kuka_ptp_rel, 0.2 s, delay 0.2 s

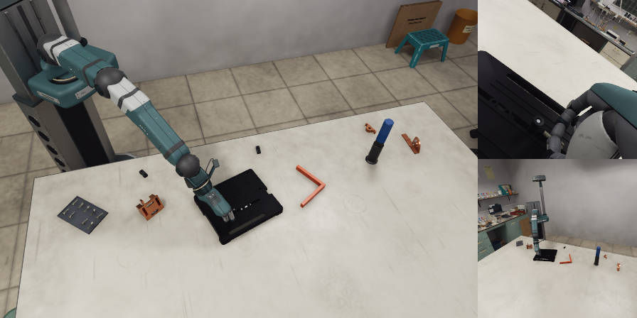R joints 12 81 42 15 18, 845 -147 26, 16 16 -97, 89 -45 7, 0, tips 19 37 106, 20 51 108, 7 45 63. Torso joints 636. Base. Camera 1159 -664 1047, -30 57 -76, 88 47 0

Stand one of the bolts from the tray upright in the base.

PTP_REL {A1 0.00, A2 0.03, A3 -0.05, A4 0.03, A5 0.00}
GRIP(0.3)
SET_thumb({thumb_x -1.1, thumb_y -0.1, thumb_z 0.1})
